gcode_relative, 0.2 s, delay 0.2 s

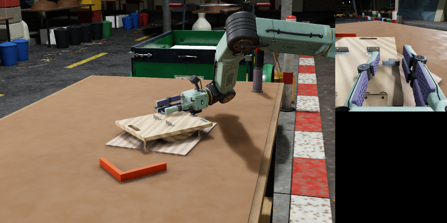R 809 75 58, 68 73 -10, 73 -68 0, 43. Base. Camera 386 1511 483, 27 -92 -28, -96 -27 -2

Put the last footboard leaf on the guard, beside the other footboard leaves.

G91 G1 X1.9 Y1.9 Z6.8 A-9.9 B9.6 C-0.4 S43.0
